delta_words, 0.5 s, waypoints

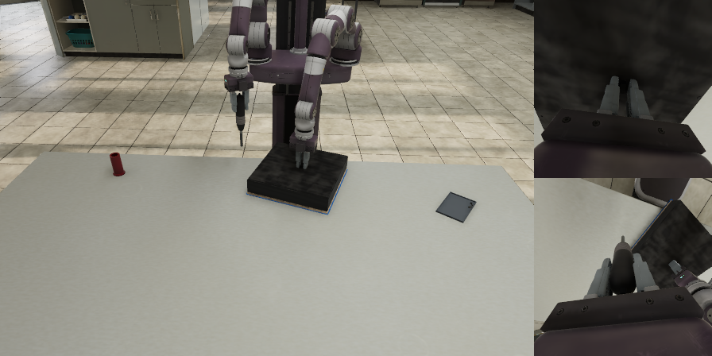R -99 590 1329, 0 100 0, 92 0 40, 35. L 137 794 1256, 0 100 0, 93 0 -38, 17. Base. Camera 877, 0 56 83, 100 0 0

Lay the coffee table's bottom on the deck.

R up 1 tipaway 0 close 10 L up 42 away 1 tipaway 0 B500500500
